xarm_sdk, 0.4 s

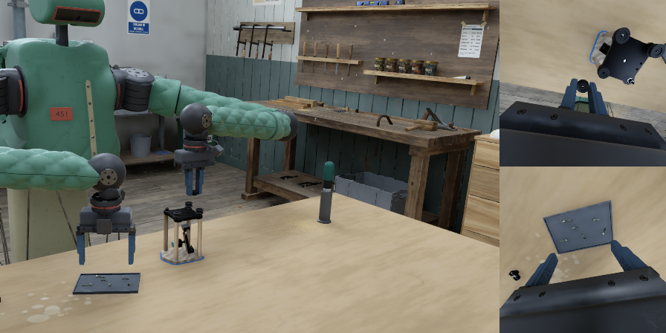R 664 -128 838, 0 -1 -100, 52 85 0, 100. L 545 193 925, 0 0 -100, 0 -100 0, 21. Camera 1699 -584 1344, -74 63 -24, 64 77 5
right.set_servo_cartesian([664.3, -127.7, 837.6, -179.7, 0.4, 148.7])
right.set_gripper_position(773)
left.set_servo_cartesian([545.0, 192.6, 925.1, -180.0, 0.0, 0.1])
left.set_gripper_position(163)

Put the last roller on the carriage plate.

right.set_servo_cartesian([664.3, -128.2, 837.6, -179.8, 0.4, 148.6])
left.set_servo_cartesian([560.7, 108.7, 923.9, -180.1, -0.1, 0.0])
left.set_gripper_position(0)
